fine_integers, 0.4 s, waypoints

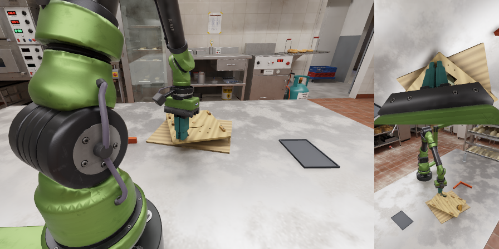R 311 -117 50, -5 3 -100, 52 86 0, 6. Camera -174 -122 314, 90 -2 -43, -3 -100 -1
31092,-11749,5032,-8265,-29765,-240,633

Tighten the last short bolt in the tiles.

31240,-11594,4929,-12638,-28204,-366,727
